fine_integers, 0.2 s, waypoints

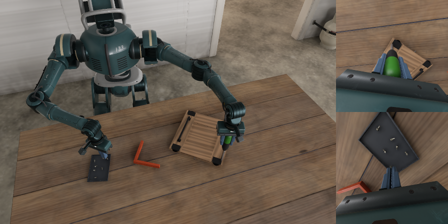R 503 -49 806, 2 7 -100, -50 -86 -7, 2. L 564 525 925, 1 0 -100, -13 -99 0, 32. Base. Camera 1207 192 1847, -68 7 -73, 10 100 0
50297,-4904,80551,-29649,7997,28,184,56390,52515,92472,-31322,2094,-104,3196,0,0,0

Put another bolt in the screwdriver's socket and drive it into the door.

50359,-4151,81001,-29695,5762,-53,25,56322,52631,91779,-31371,2111,-27,20,-5,-6,-1
